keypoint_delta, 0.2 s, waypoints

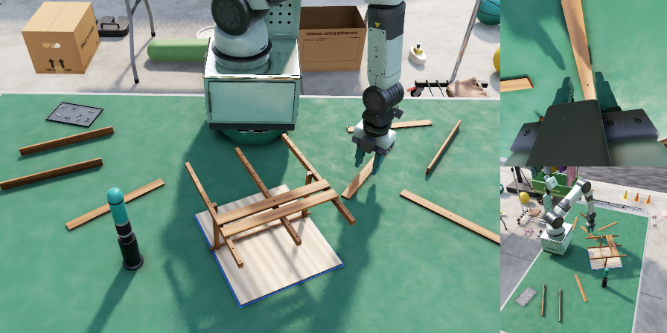R 313 871 938, 0 100 0, -80 0 60, 38. Camera 910, 0 68 73, 100 0 0

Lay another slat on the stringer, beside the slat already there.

R500506501
